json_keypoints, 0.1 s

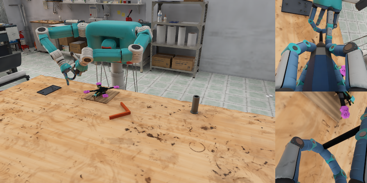R 418 -132 95, 11 66 -74, 99 -17 0, 0, tips 0 -4 111, 90 0 114, 0 5 111, -90 0 114. L 460 -44 186, -32 -67 -67, -59 -41 69, 28, tips 0 20 122, 21 0 122, 0 -21 122, -20 0 122. Base. Camera 1450 790 635, -83 -34 -44, -38 93 0
{"right": {"points": [404.3, -211.4, 183.8, 408.2, -130.3, 94.9, 427.9, -133.7, 94.9], "thumb": [0.0, -4.1, 110.9], "index": [89.7, 0.0, 114.1], "middle": [0.0, 4.6, 111.0], "ring": [-89.5, 0.0, 114.3]}, "left": {"points": [498.9, 36.0, 266.2, 446.1, -54.1, 202.5, 474.4, -34.8, 169.5], "thumb": [0.0, 20.4, 121.8], "index": [20.7, 0.0, 121.8], "middle": [0.0, -20.6, 122.3], "ring": [-20.0, 0.0, 122.1]}, "base": [0.0, 0.0, 0.000]}

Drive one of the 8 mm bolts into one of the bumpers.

{"right": {"points": [404.5, -211.3, 184.4, 408.4, -130.1, 95.5, 428.1, -133.5, 95.5], "thumb": [0.0, -1.6, 108.9], "index": [92.6, 0.0, 111.5], "middle": [0.0, -1.0, 106.8], "ring": [-93.1, 0.0, 111.8]}, "left": {"points": [498.0, 34.8, 267.2, 453.1, -54.1, 198.1, 465.0, -35.2, 173.9], "thumb": [-1.0, -5.6, 105.8], "index": [-14.3, 2.0, 96.8], "middle": [-3.0, 15.4, 95.3], "ring": [16.0, 2.0, 95.1]}}
